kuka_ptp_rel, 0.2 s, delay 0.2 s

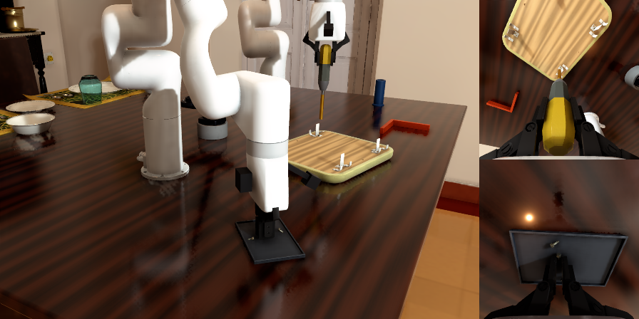R joints 118 -16 -145 140 -19 29 -57, 438 -506 28, 0 -1 -100, 72 -69 1, 8. L joints 39 -20 3 130 0 70 -27, 341 81 269, 1 0 -100, -93 -37 -1, 31. Camera 766 -1201 454, -45 82 -35, 88 48 0

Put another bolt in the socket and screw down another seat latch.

R: GRIP(0.2)
L: GRIP(0.0)
